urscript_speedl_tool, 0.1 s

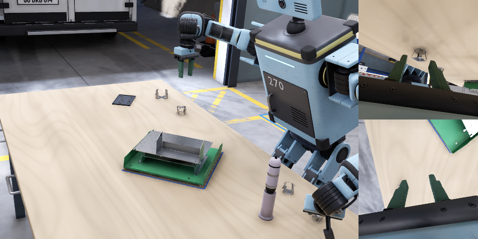R 59 515 1734, 1 100 -1, -73 0 -68, 45. L 490 746 1073, 22 70 68, -95 0 31, 46. Base. Camera 1546, 2 39 92, 100 -6 0

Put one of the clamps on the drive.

speedl(in_tool([0.000, 0.000, 0.000, 0.00, 0.00, 0.00]), a=5) # right
rq_move(150) # right
speedl(in_tool([-0.003, 0.003, 0.018, 0.00, 0.00, 0.00]), a=5) # left
rq_move(147) # left
set_base([0.000, 0.000, 0.00])
